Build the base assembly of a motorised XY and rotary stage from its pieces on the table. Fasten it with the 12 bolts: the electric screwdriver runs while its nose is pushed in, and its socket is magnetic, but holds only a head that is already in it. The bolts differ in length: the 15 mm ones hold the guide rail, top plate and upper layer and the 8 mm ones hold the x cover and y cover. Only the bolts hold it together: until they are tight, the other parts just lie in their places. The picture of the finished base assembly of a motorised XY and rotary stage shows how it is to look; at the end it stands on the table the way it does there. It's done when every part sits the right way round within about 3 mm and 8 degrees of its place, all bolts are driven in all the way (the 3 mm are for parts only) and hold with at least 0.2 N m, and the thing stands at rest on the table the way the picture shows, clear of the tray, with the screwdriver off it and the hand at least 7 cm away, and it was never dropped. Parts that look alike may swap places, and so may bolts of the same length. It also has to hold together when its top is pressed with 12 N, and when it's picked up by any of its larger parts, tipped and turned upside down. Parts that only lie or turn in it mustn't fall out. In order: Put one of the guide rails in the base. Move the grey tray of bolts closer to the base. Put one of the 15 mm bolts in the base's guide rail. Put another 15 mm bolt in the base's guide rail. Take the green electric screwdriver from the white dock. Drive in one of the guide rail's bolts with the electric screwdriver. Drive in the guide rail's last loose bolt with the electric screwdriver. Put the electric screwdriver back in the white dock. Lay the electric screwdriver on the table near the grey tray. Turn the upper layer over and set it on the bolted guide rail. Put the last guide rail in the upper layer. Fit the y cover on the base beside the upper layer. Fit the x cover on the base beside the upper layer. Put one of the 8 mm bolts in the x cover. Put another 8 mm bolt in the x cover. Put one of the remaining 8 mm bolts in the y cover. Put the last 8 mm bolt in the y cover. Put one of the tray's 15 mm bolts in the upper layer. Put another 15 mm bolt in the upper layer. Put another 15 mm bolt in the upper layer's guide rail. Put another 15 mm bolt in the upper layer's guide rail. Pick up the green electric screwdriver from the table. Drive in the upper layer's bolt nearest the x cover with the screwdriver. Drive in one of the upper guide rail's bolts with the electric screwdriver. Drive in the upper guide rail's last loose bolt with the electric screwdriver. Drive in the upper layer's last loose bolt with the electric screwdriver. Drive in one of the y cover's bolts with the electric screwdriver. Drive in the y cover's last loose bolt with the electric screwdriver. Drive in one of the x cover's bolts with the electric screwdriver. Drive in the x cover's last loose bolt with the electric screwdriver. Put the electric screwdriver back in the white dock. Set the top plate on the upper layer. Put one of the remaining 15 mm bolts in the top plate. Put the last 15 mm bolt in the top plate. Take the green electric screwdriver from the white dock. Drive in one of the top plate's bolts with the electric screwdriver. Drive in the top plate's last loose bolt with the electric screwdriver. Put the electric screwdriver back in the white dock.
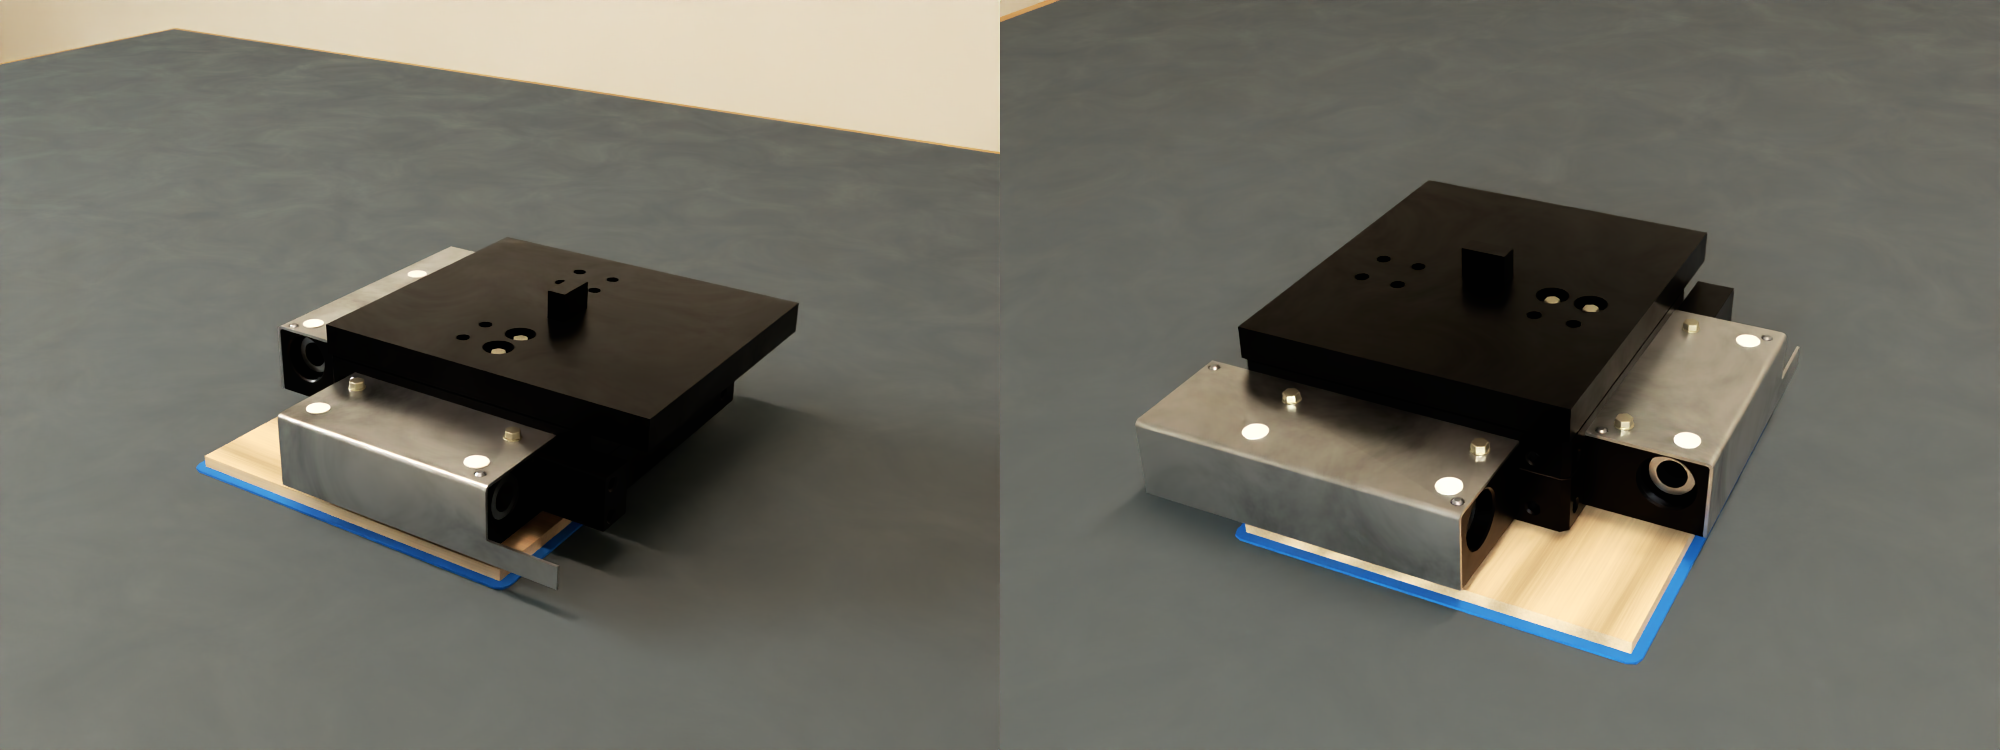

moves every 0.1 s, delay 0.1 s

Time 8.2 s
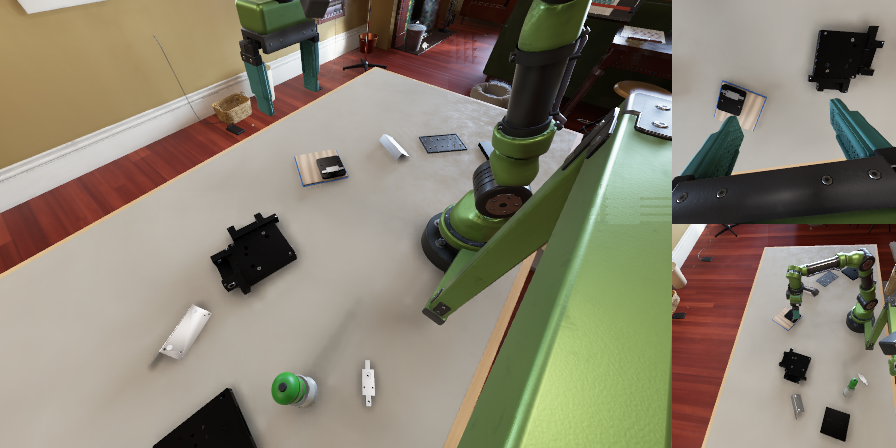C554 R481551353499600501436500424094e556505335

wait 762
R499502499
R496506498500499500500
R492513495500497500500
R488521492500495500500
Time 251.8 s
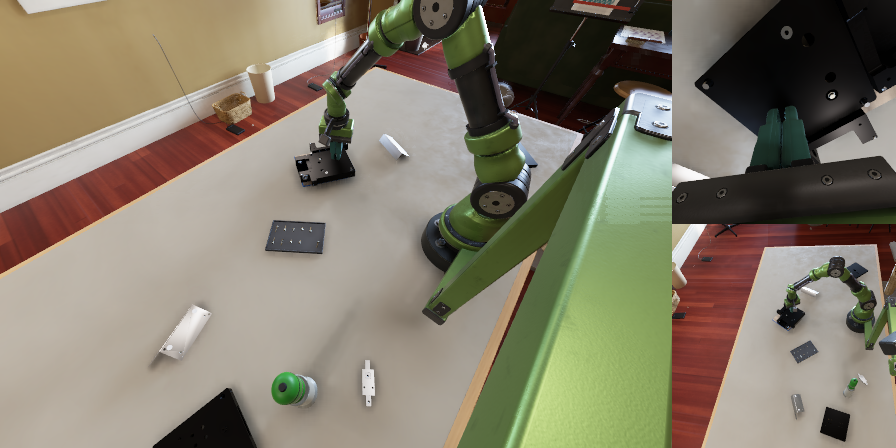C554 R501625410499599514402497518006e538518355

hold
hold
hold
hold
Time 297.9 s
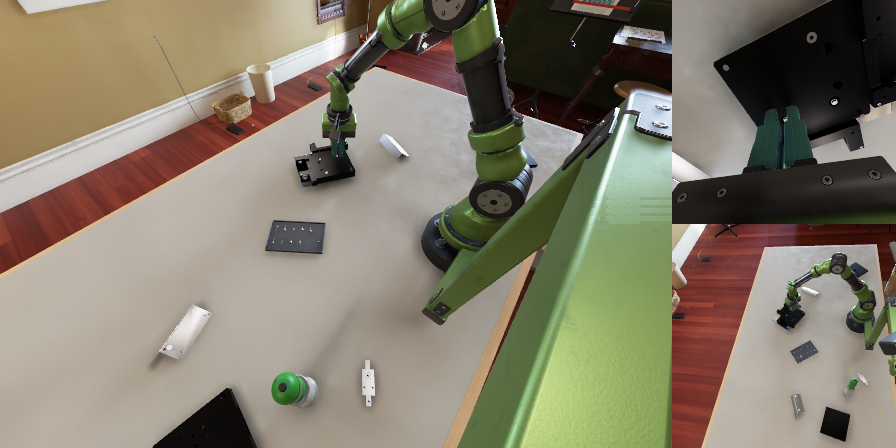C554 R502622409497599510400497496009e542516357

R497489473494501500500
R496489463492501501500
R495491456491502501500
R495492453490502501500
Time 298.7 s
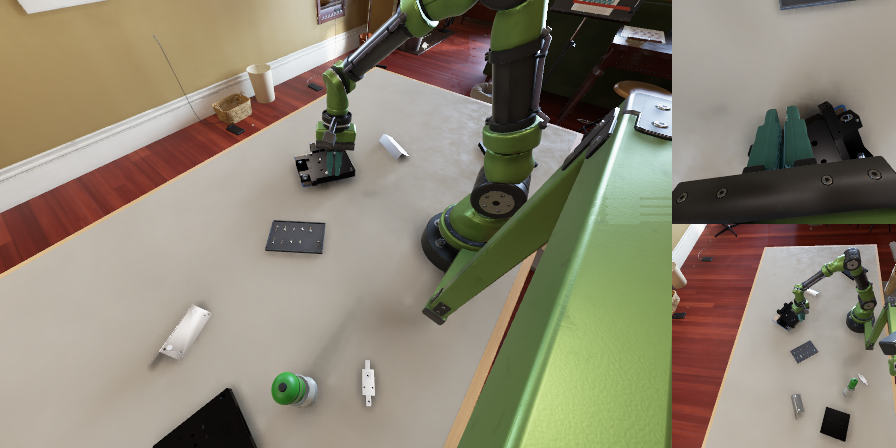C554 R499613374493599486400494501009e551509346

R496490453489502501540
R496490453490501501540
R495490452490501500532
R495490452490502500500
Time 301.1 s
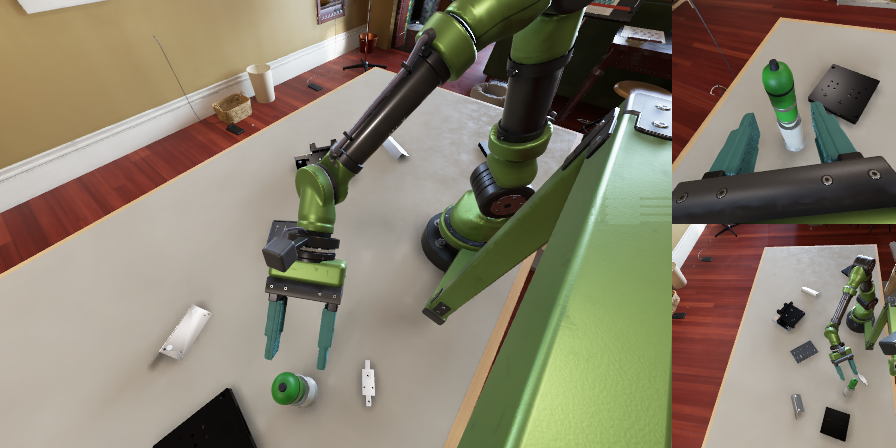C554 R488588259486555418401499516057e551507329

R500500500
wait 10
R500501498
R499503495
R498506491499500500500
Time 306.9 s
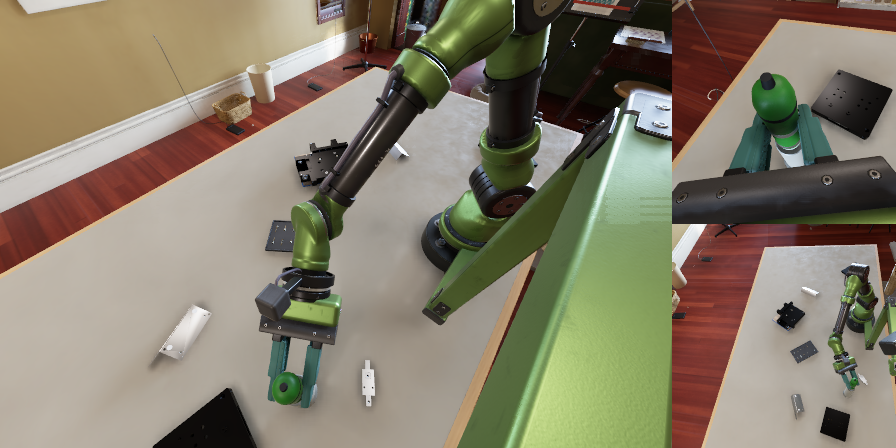C554 R486594249486555417401499516031e544510326

R500483500
R500480500
R500480500
R500481500
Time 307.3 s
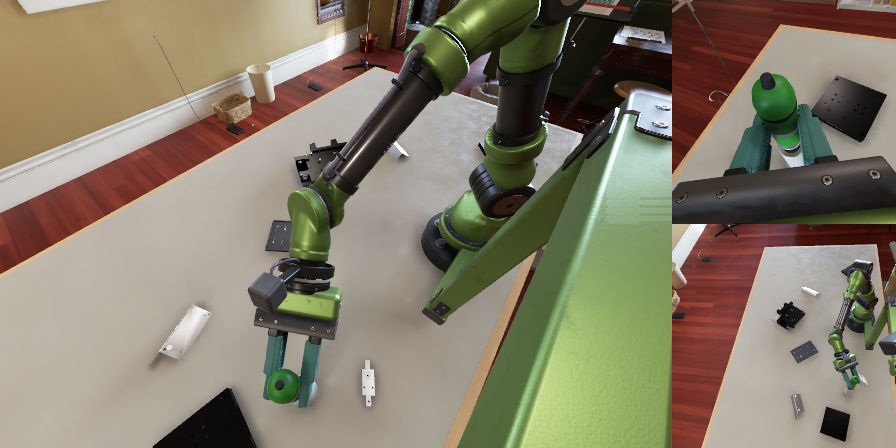C554 R486588249486555418401499517031e548508326

R500481500
R500482500
R500483499
R500482499499500500500
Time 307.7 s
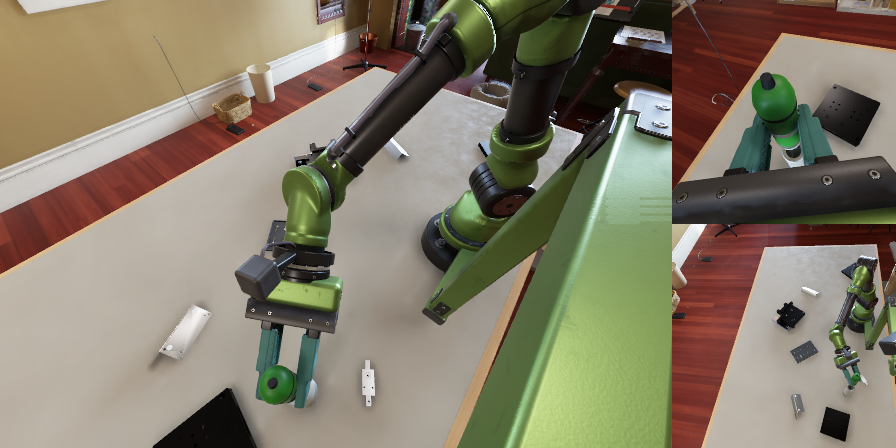C554 R486580249486555418401499517031e553506326

R500482500
R499482501
R499482500
R500482500
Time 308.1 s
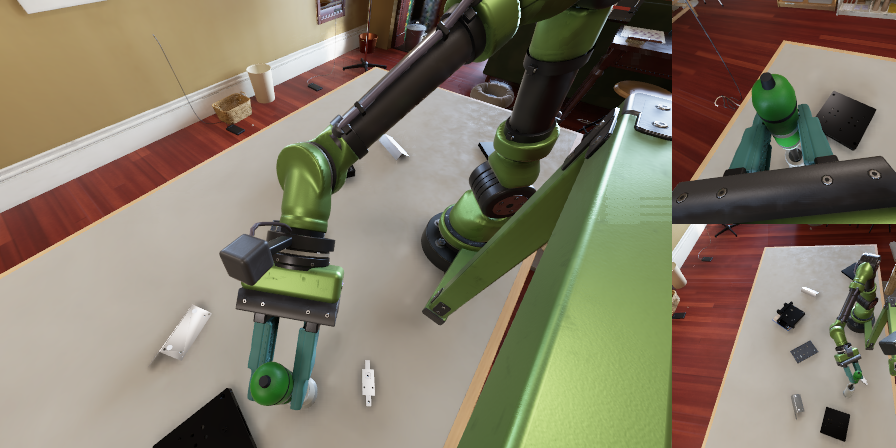C554 R486572249486554417401499517031e557505326

R500483501
R499486504500501500500
R499490507500503500500
R499494512500505500500
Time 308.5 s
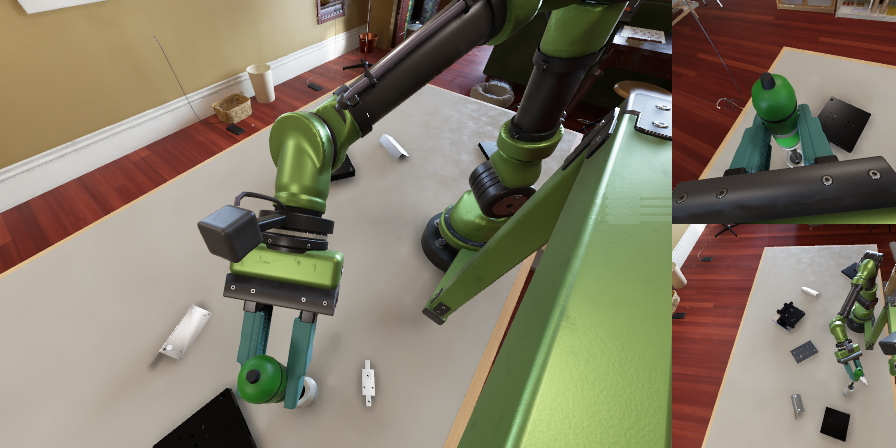C554 R486565250485554417401499517031e560504326

R500498519500506500500
R499501526500508500500
R498503533500510500500
R498504539500512500500
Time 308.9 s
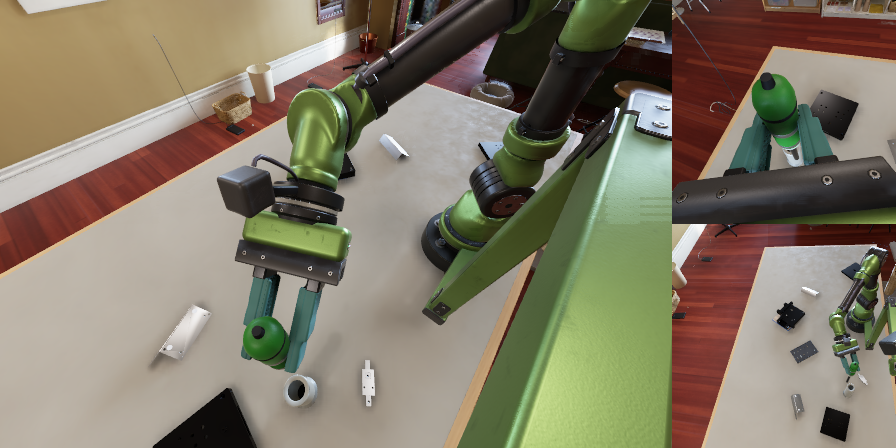C554 R486564258477554419404499527031e567503327

R498505544500514500500
R499506548500516500500
R499506550500516500500
R498505550500516500500
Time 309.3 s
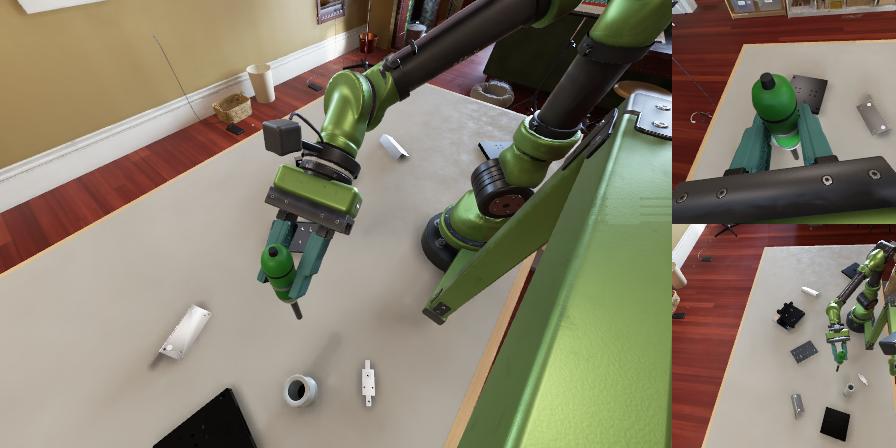C554 R485566277460554426411499547032e578502327

R498506551500516500500
R499507551500517500500
R499506550500517500500
R498506550500516500500
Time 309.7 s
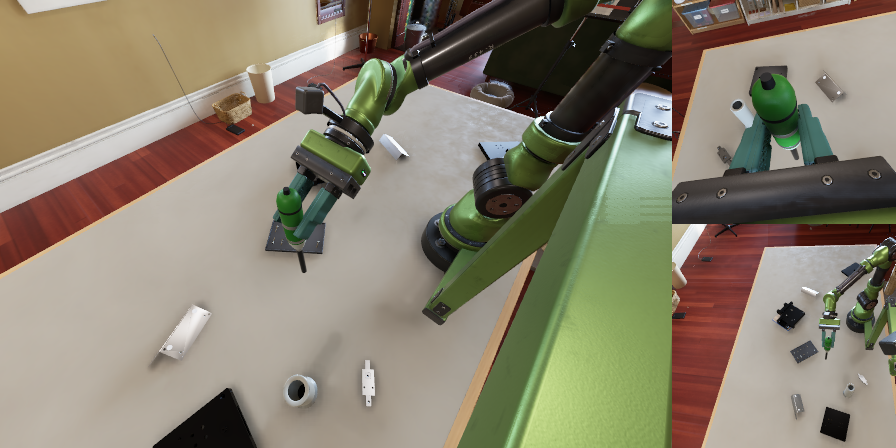C554 R485569300443554438426499567032e585502326

R498506551500516500500
R499506552500517500500
R499505552501517500500
R500506552501516500500
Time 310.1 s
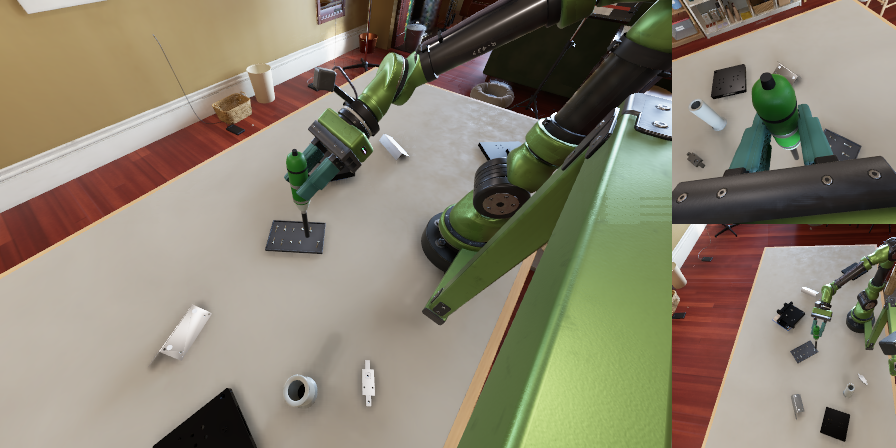C554 R484572323429554454445499584032e588503325

R500506551500516500500
R500506551500517500500
R500506552500517500500
R500506553500516500500
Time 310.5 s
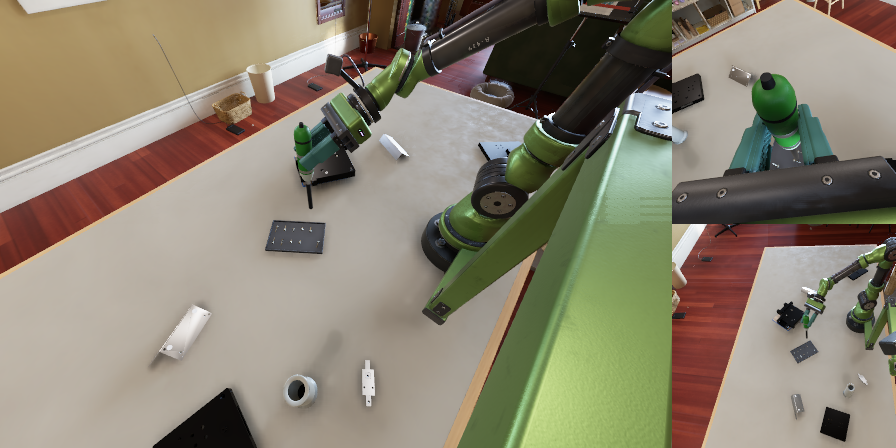C554 R484575345420554473468499595031e585502326

R500506552500516500500
R501506552500517500500
R501506552501517500500
R501506552500516500500
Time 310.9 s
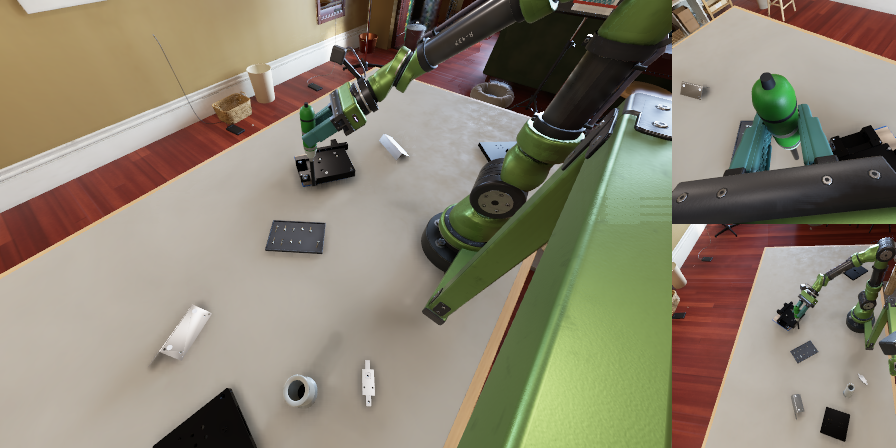C554 R484578369416554494492499600031e579502329

R501506553500516500500
R502506553500517500500
R502505549500516500500
R502504543501514500500
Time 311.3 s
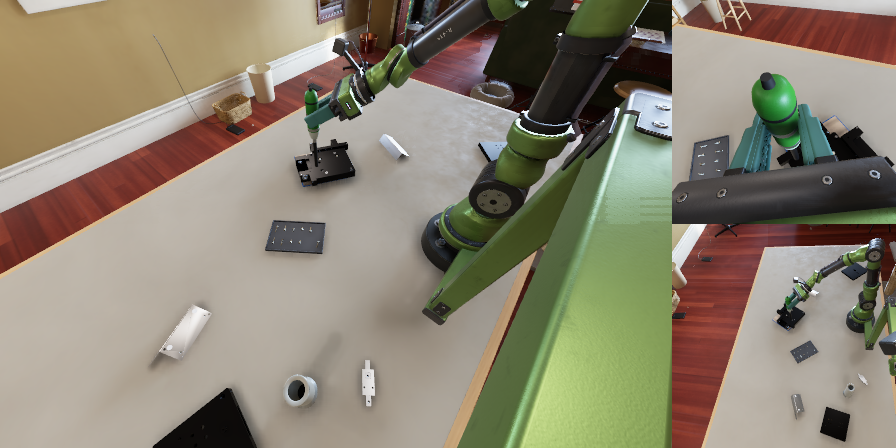C554 R485581392417554515517499598031e571502336

R502503535501512500500
R502502524500508501500
R501501514500505501500
R500499506
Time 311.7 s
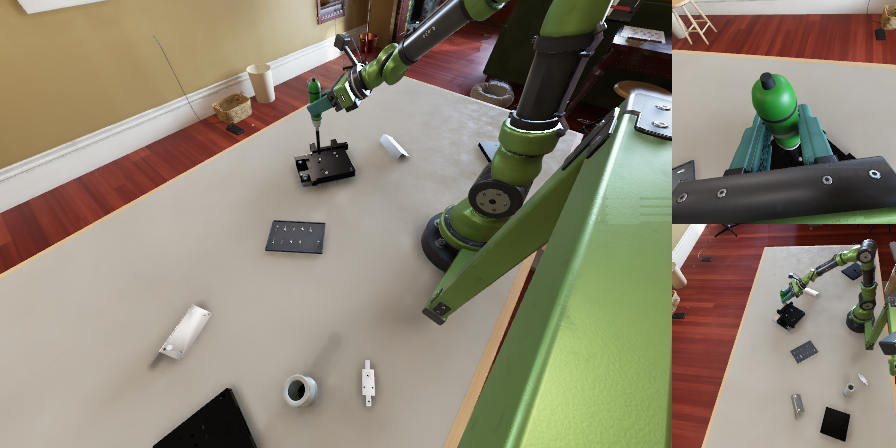C554 R486583408421554529534499594031e566504341

hold
hold
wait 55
R500500500
R500501502498500500500
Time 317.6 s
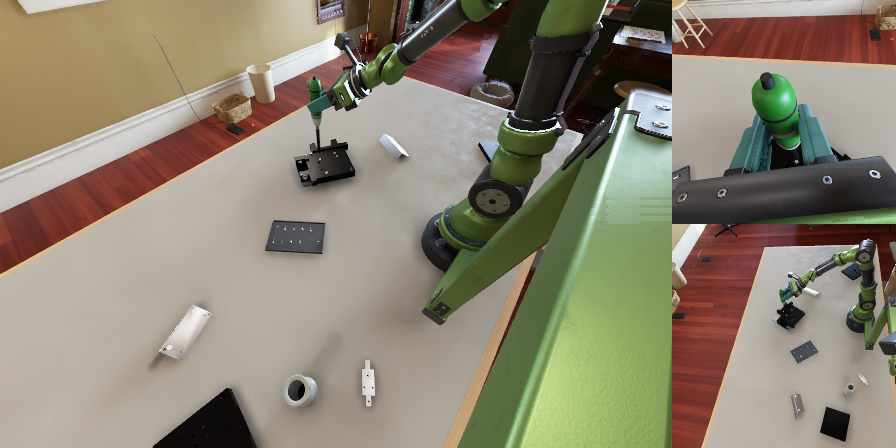C554 R486582409422554531536499593031e566504341

R500504504496500500500
R500506506495500500500
R500507506494500499500
R501507505495500499500
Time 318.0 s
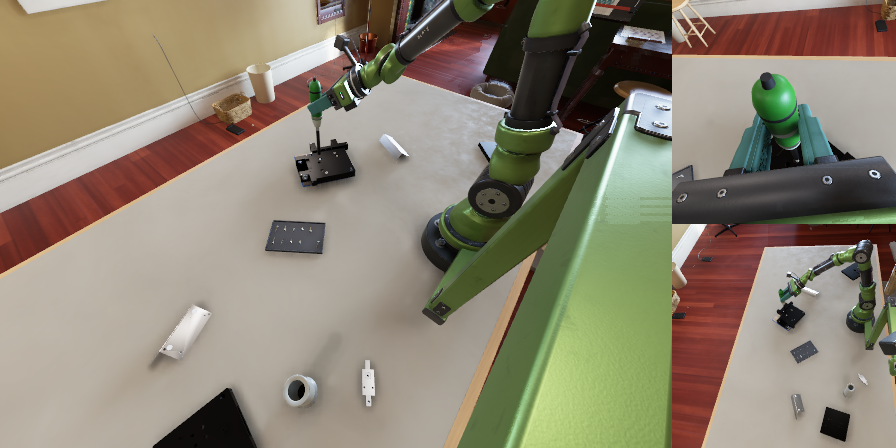C554 R485585411422556527536505593031e564505343

R501505504497500500500
R500504502498500500500
hold
R500501500
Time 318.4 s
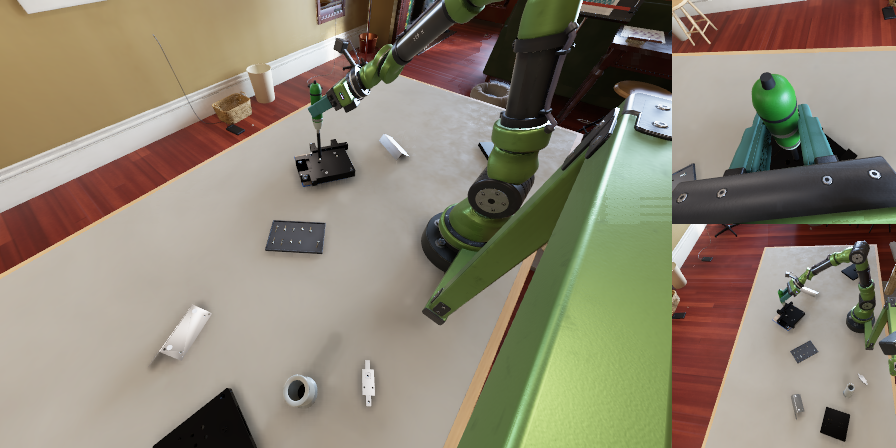C554 R486587413422558525536509593031e561506346

R500501500
hold
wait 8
R500499499
hold
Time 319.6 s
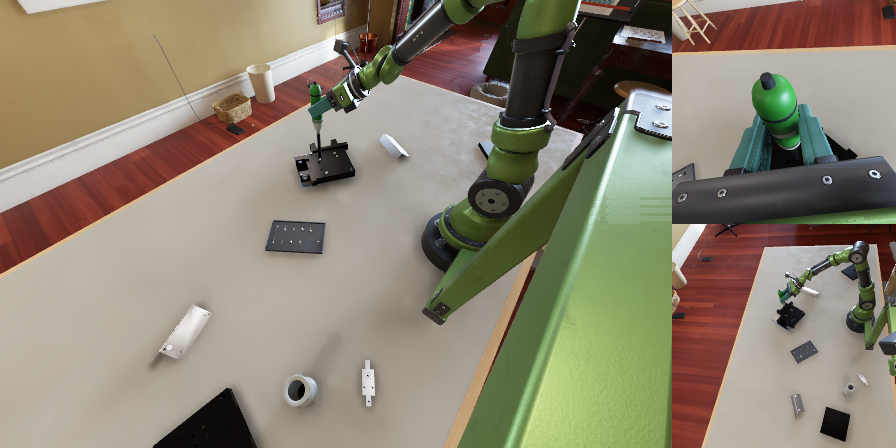C554 R486588413422558525536509593031e561506346

R499500499
hold
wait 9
R500500500
R500501500
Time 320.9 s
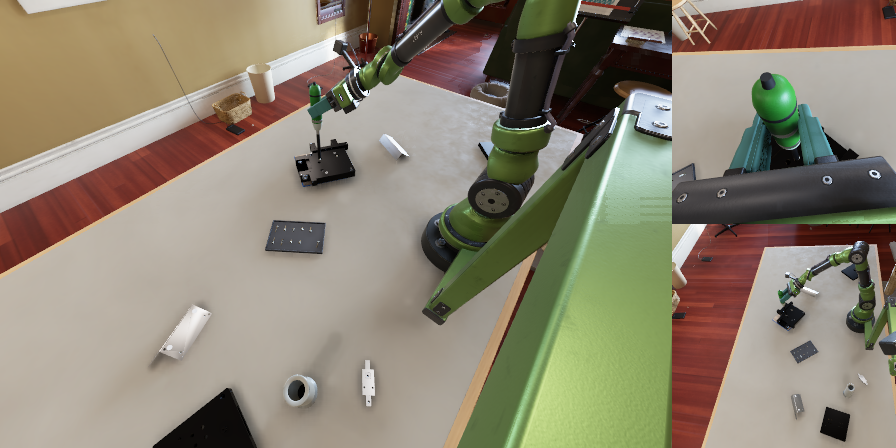C554 R485588412422558525536509593031e561506346

R500502500
hold
R501501500
R501501499
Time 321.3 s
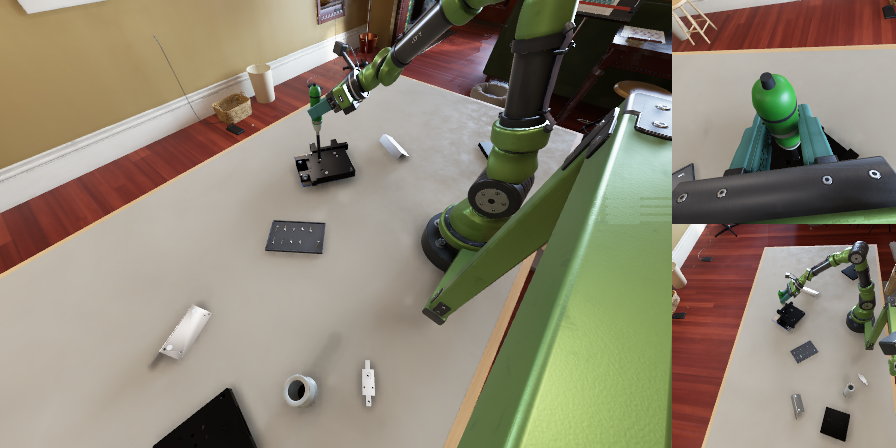C554 R485588412422558525536509593031e561506347

R501501498501500501500
R500500496503500501500
R500500494504500500500
R500500493504500501500
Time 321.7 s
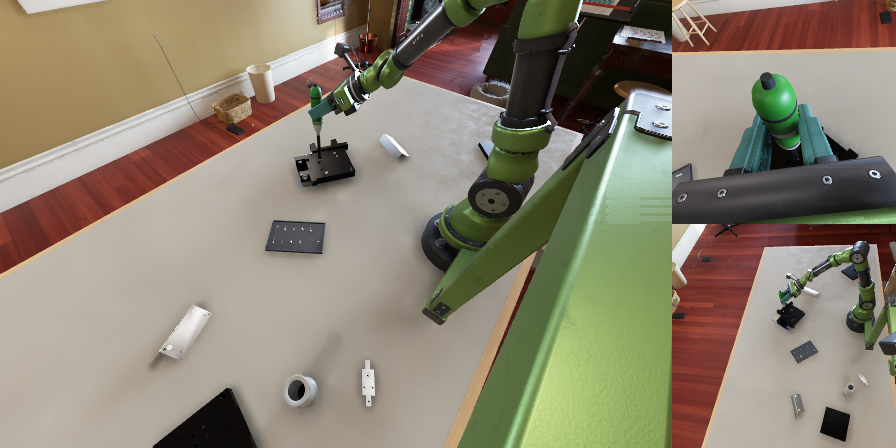C554 R486588411422557527536506593031e561506346

R501500493504500501500
R501500494504499501500
R500500495503500501500
R500500497502500501500
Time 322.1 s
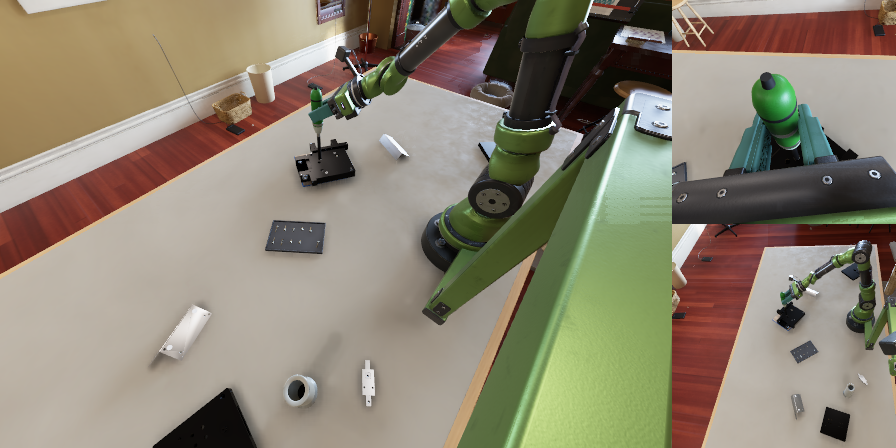C554 R486588409421554530536500593031e563505344

hold
hold
hold
hold
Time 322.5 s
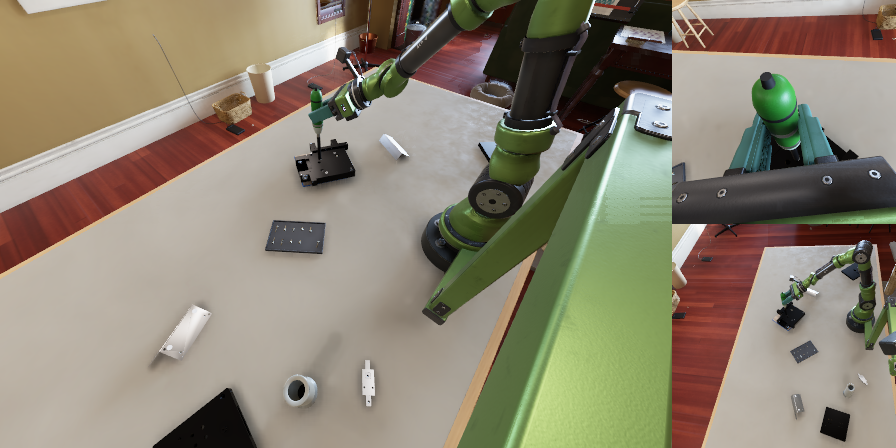C554 R486588408421553531536499593031e563505343

R500501500
hold
R500502499
hold
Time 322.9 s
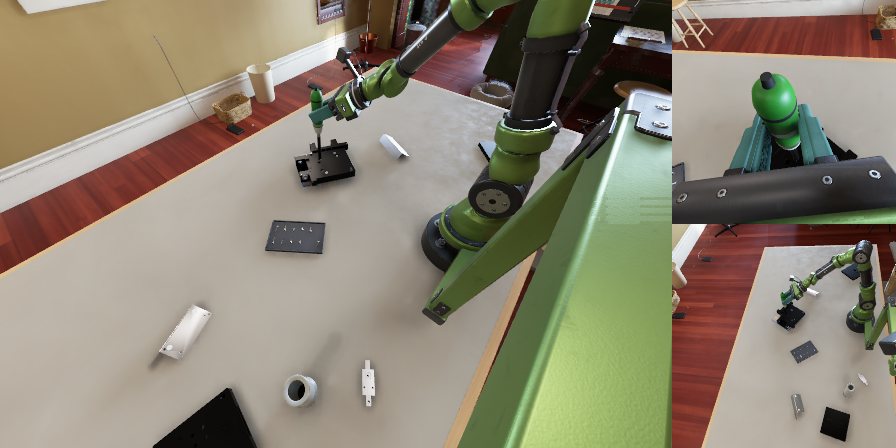C554 R486588408421553531536499593031e563505343

hold
R499502500
hold
R500502499
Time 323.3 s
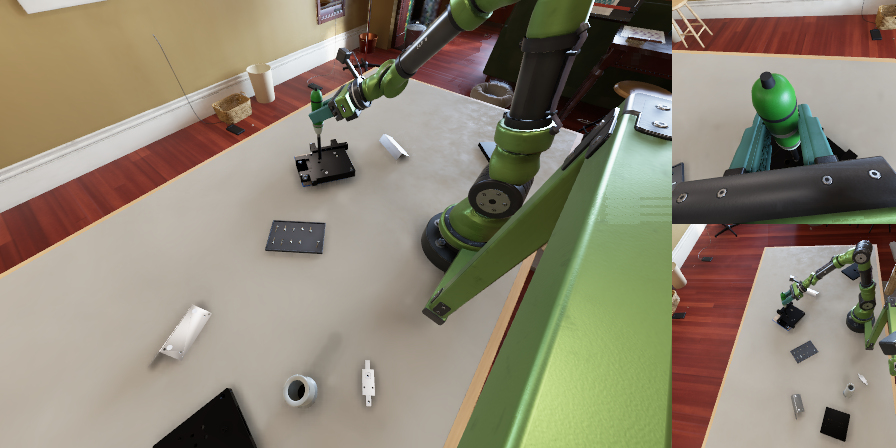C554 R486588408421553531536499593031e563505343

hold
R500502500
hold
R500502500
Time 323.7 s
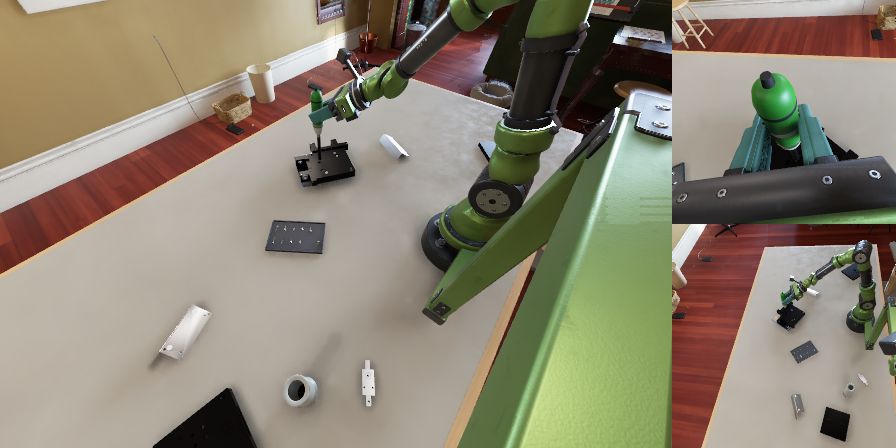C554 R486589408421553531536499593031e563505344

R500503499
hold
hold
hold
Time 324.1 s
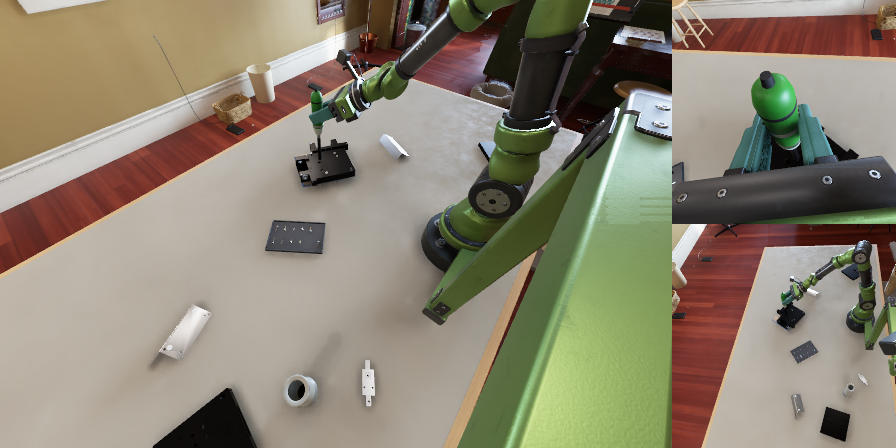C554 R486589408421553531536499593031e563505344

R500502500
hold
R500502500
hold
R500503500
hold
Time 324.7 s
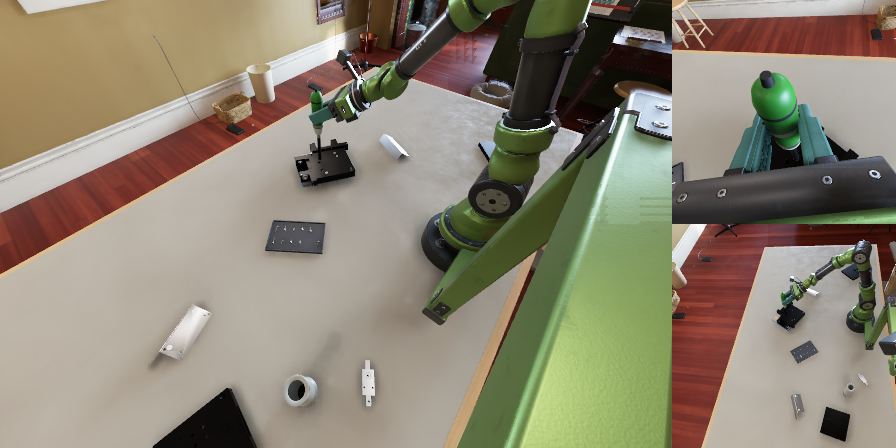C554 R486589408421553531536499593031e563505344

hold
hold
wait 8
R500503499
hold
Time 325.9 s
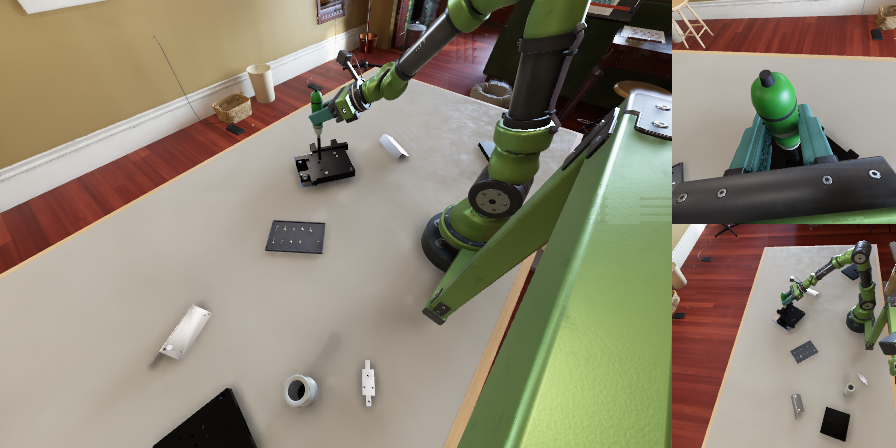C554 R486589408421552531536499593031e562505344

hold
hold
hold
R500502500499500499500
hold
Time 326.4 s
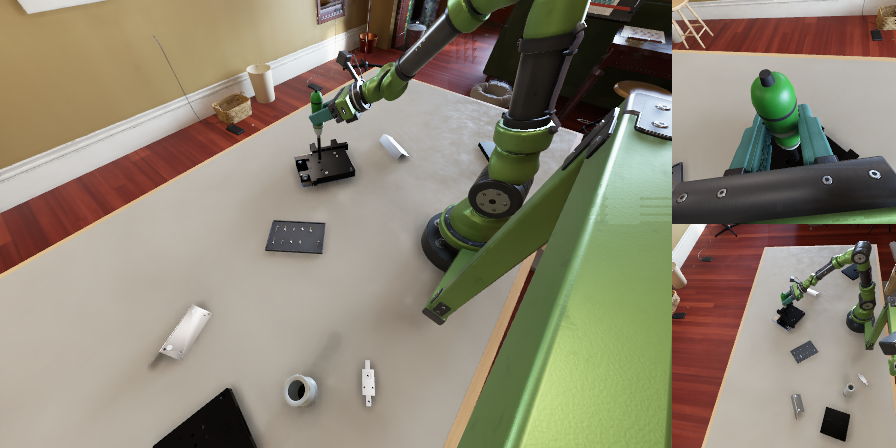C554 R486590408421552531536499593031e562505344

hold
R500503499
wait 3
R500503500
hold
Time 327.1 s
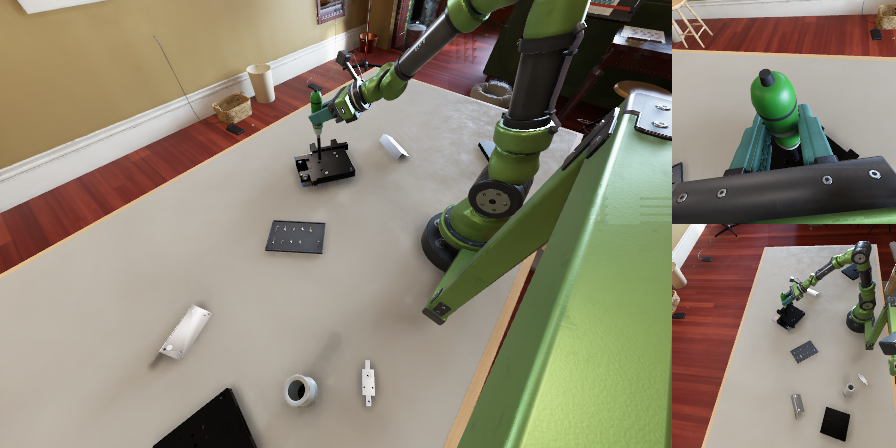C554 R486590408421553531536499593031e562505344

hold
R500503499
hold
hold
hold
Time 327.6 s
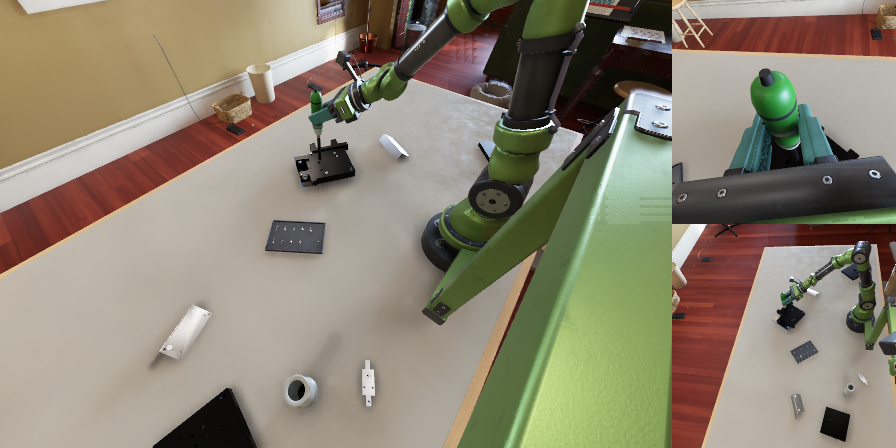C554 R486590408421553531536499593031e562505344

hold
R501504500
hold
R500503499
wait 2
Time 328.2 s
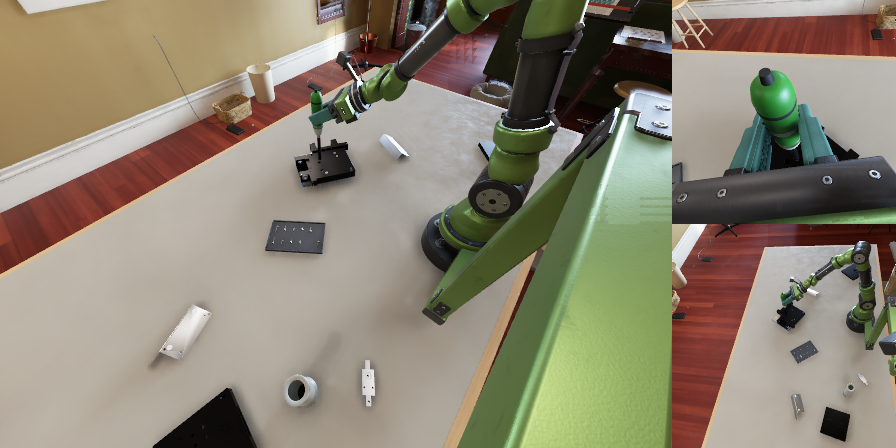C554 R486590408421553531536499593031e562505344

hold
hold
hold
hold
hold
